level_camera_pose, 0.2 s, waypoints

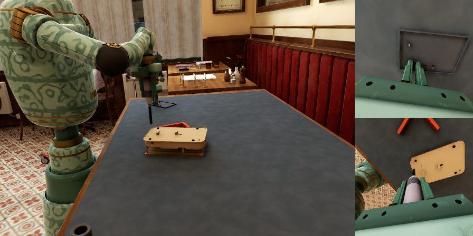R -129 248 1070, -1 100 1, 95 1 -30, 33. L -167 450 1691, 0 100 0, 64 0 -77, 8. Base. Camera 465, -2 31 95, 100 6 0
R468562517499600501595501470033 L458612673500600500564500423008 B500500500

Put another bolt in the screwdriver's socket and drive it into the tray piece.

R468562518499600501595501469023 L458612673500600500564500423009
